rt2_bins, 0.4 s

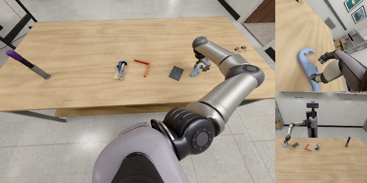R 326 -607 43, -1 -1 -100, -75 -66 2, 44, tips 12 11 105, 20 67 106, 5 68 105, -8 34 55. Base. Head -24 64. Camera 107 -28 561, 40 -18 -90, -41 -91 0

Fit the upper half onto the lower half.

0 131 126 121 129 128 128 115 128 128 128 128 128 128 128 128 128 128 128 128 128 128 128 128 128
